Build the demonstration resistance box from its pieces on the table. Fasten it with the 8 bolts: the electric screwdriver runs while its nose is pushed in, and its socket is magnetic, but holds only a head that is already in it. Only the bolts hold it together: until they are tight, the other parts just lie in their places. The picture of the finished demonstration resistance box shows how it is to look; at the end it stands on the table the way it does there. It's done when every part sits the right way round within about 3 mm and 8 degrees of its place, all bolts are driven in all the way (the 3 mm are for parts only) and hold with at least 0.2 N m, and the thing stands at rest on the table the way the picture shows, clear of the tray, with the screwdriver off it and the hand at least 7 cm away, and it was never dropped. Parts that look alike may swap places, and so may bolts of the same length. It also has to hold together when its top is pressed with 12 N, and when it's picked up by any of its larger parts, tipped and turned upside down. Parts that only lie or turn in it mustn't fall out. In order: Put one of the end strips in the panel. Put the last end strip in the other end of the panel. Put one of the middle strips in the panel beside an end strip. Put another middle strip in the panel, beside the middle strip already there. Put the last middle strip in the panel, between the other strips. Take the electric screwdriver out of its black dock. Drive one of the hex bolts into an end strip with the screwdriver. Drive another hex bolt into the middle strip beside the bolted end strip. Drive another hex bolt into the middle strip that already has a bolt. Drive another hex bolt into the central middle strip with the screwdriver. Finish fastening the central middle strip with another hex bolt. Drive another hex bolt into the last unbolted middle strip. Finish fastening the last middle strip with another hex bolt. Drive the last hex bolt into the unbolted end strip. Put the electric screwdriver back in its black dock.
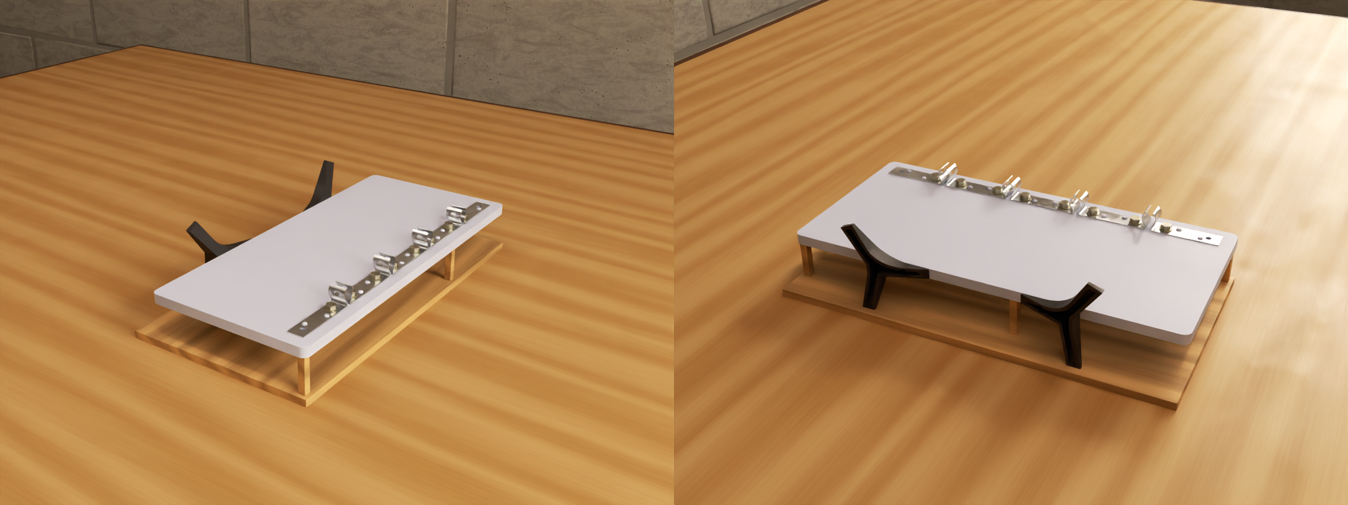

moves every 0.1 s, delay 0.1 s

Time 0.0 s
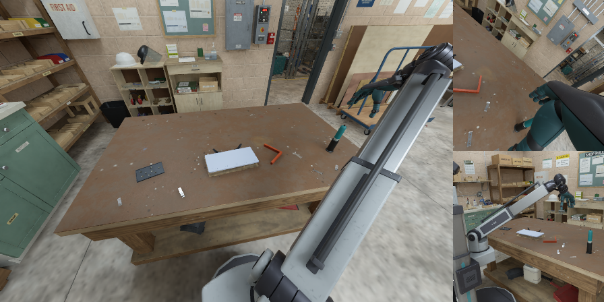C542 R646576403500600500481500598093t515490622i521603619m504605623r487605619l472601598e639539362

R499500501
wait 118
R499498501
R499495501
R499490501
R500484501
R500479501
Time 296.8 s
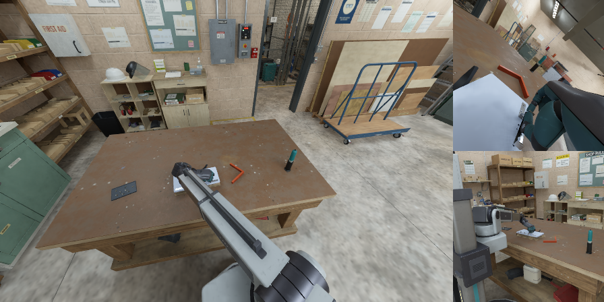C542 R467704403530595503592470525000t518541603i520552602m507533572r492530566l483531559e443658372

R500505501
R500504501
hold
R501501501
R501501500
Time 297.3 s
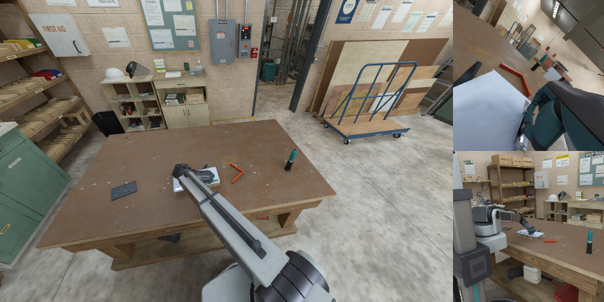C542 R467706403530595503592470525000t518541603i520552602m507533572r492530566l483531559e443660372

hold
hold
R501500501
hold
Ri501497498
hold
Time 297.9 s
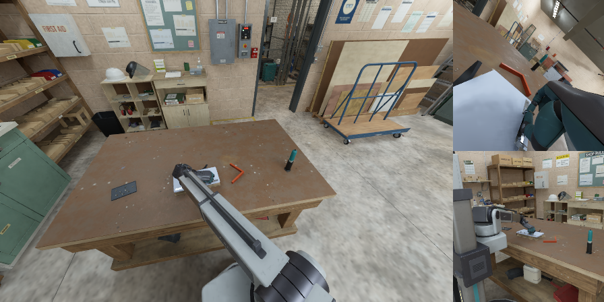C542 R467706403530595503592471525000t518541603i520552602m507533572r492530566l483531559e443660372

Rt501503499
Ri500497498
hold
hold
hold
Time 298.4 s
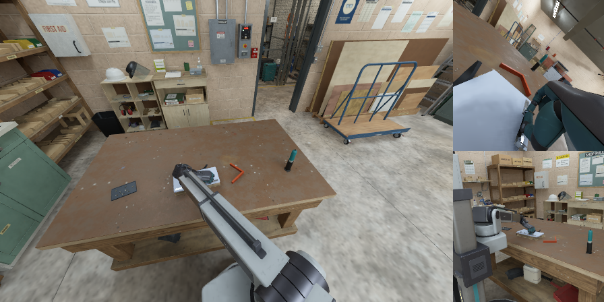C542 R467706403530595503592471525000t518541603i520552602m507533572r492530566l483531559e443660372

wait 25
Rt500502499i500498499r500500499
Rt500501500i500499500
Rt500499500i500501500r499500500
Rr499500500
Rt500499500i500501500r501500500
Rt500498501i500501500r501500500
Rt500496502i499503501
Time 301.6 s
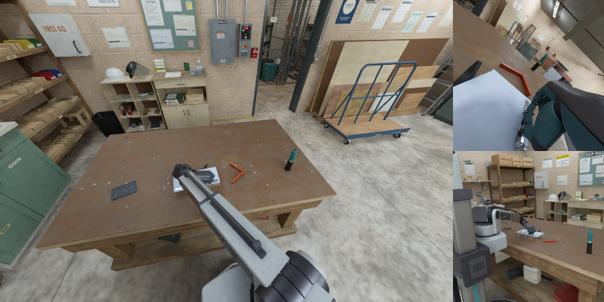C542 R467706403530595503592471525000t518540604i520554603m507533572r492529566l484531559e443660372

Rt500493501i498508502m500501505r499500504l499500504
Rt500494500i498509502m500502508r499501508l499500507
Ri499509502m500502511r499501508l499501509
Rt500499500i499504501m499502508r500501507
Ri500501500m499502506l500501505
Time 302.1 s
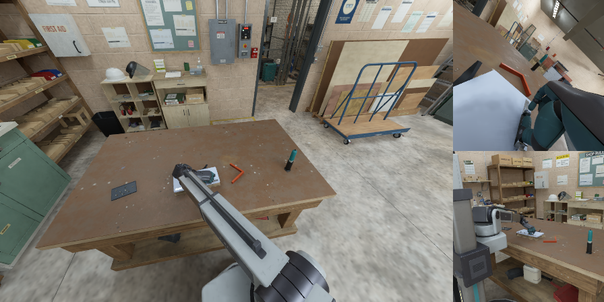C542 R467706403530595503592471525001t518533604i518563605m507534582r491530574l483532567e443660372

Ri500499500r500501503
Rm500501502
hold
R501499501
R501498501
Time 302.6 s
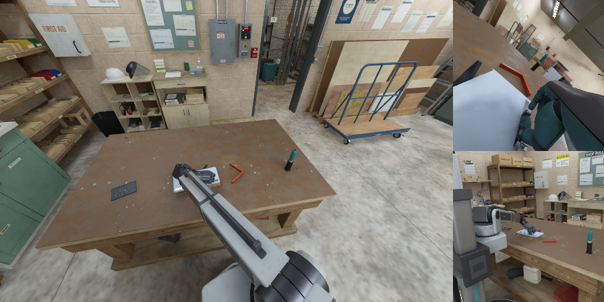C542 R467706403530595503592471525002t518533604i518563605m506536586r491531578l483532570e443660372

R501495501
R501492500
R501489498
R501488496
R502487494
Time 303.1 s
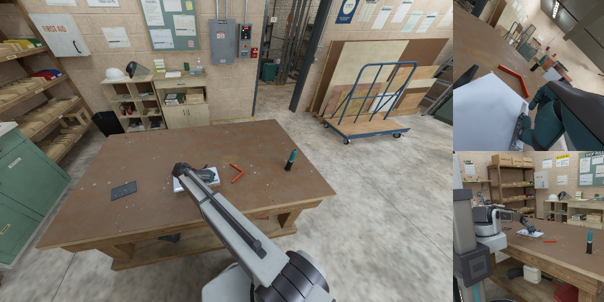C542 R467702402530595503592471526002t518533604i518563605m506536586r491531578l483532570e443656371

R503488494
R503491495
R502495497
R501497499
hold
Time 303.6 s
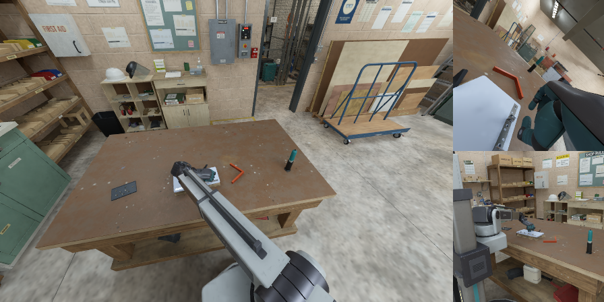C542 R468698400530595503592471526002t518533604i518563605m506536586r491531578l483532570e444652368

hold
hold
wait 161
R501497501499498501500
R501496501496495503500t500503499i501497499
R500496501493492504500t500505500i501495499
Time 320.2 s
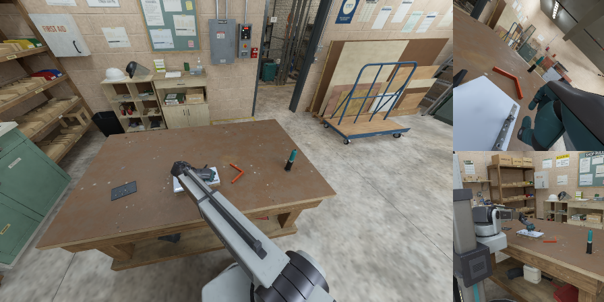C542 R468696400528596502592473529001t518533604i518562605m506536586r491531578l483532570e445651368

R500497501491488506500
R500500501488483508500t500503500i500496499
R499502501487480509500i500496499
R498503501488479510500t500501500i501496499
R497504500489478510500t500502500i501496499
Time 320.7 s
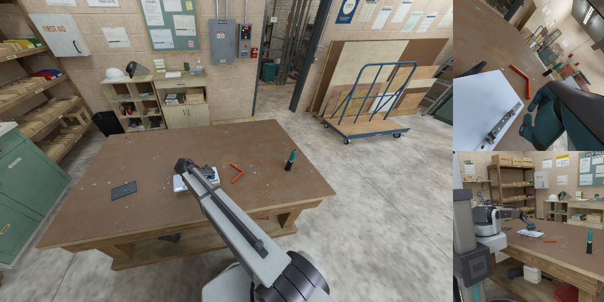C542 R467697399517598490582492557000t518538604i519556603m506536586r491531578l483532570e454644366

R497504500490477509500t500503500
R497504501492476509500t500503500
R496504501494475509500t500503500
R496504500496475509500
R496504500498475509500t500503499
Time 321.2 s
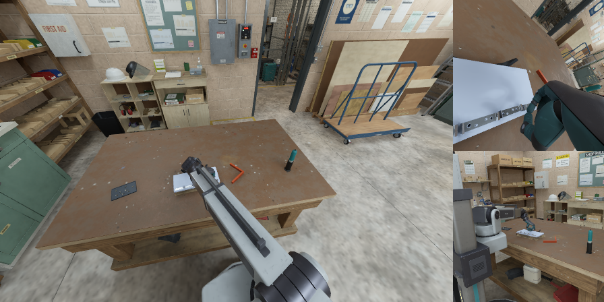C542 R464699399508598479545515588000t517541605i520553603m506536586r491531578l483532570e464642363

R496504501500475508500t500499499
R497504502502475508500t500501497i500497498m500499499r500500498l500500499
R497505503504475507500t501504496i501495497m500498496r500499496l501499496
R498505504507475506500i501495497m500498496r500499496
R499506505509477506500m500498496r500499496l501499496
